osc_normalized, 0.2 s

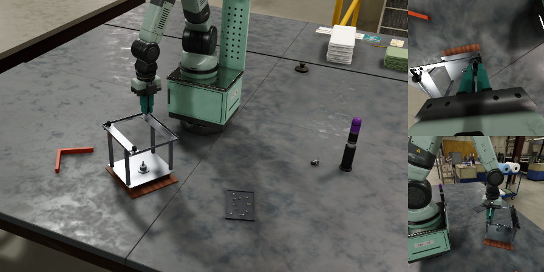R 331 -88 213, 0 0 -100, -85 52 0, 11. Camera 1627 648 1026, -79 -31 -53, -39 92 4

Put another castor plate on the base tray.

[0.001, -0.002, -0.017, 0.000, 0.000, 0.000, 0.99]
